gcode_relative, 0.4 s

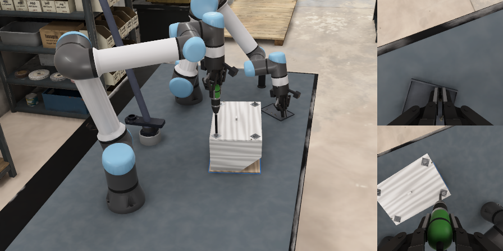R 350 -121 355, 0 0 -100, -34 -94 0, 35. L 573 320 30, 17 -11 -98, -38 -93 4, 6. Camera 736 -1582 1143, -28 80 -53, 95 29 -6

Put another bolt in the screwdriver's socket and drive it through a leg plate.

T1 G91 G1 X0.0 Y0.0 Z0.0 A0.0 B0.0 C0.0 S25.0
T2 G91 G1 X0.0 Y0.0 Z0.0 A0.0 B0.0 C0.0 S8.0
